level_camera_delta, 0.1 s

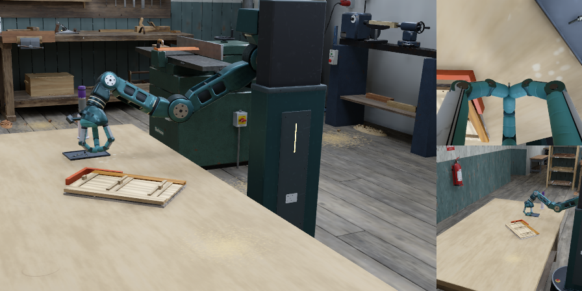R -391 545 1909, 12 99 -11, 72 -1 69, 2, tips 0 -10 135, 7 4 135, -8 5 134. Base. Camera 593, 1 26 97, 100 -3 0

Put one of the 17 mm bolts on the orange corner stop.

R517492448496499494498t500501499i496498496m503500499 B500500500
